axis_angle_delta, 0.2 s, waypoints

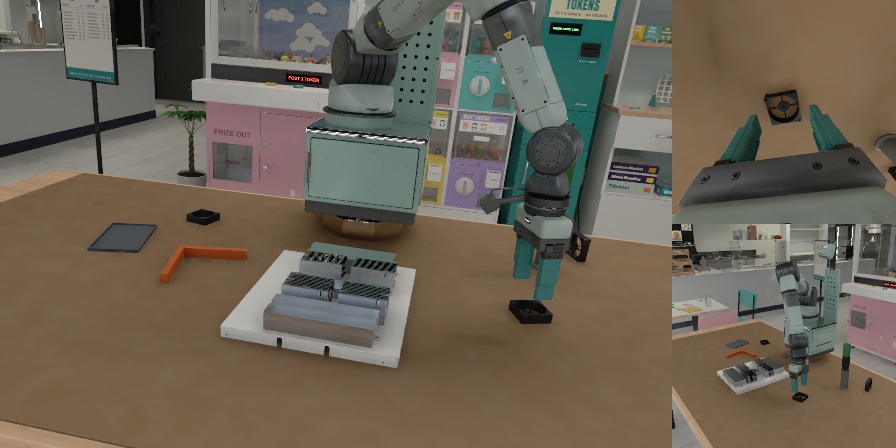R 338 332 63, -1 4 -100, -95 -31 0, 68. Camera 1210 152 428, -93 -17 -33, -20 98 7

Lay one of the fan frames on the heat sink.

position: -0.2 0.4 -1.8; rotation: -0.92 -0.38 0.01 2.0
